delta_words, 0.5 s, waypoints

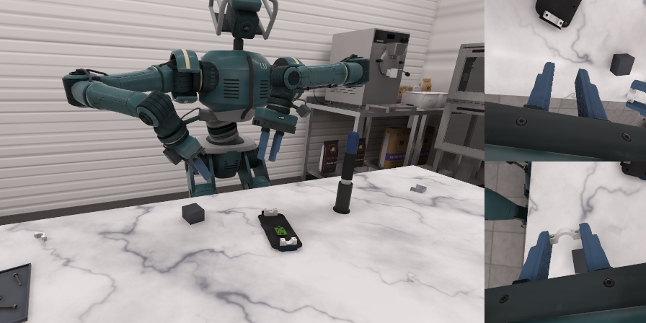R -97 252 680, 41 82 39, 64 5 -77, 34. L 75 211 712, -18 97 -17, -87 -24 -43, 26. Base. Camera 373, 1 31 95, 100 -4 0

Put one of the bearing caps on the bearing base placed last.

R right 101 up 46 away 34 tipaway 12 ccw 3 tipright 17 close 34 L left 22 up 61 away 35 tipnear 6 ccw 15 tipleft 15 B500500500
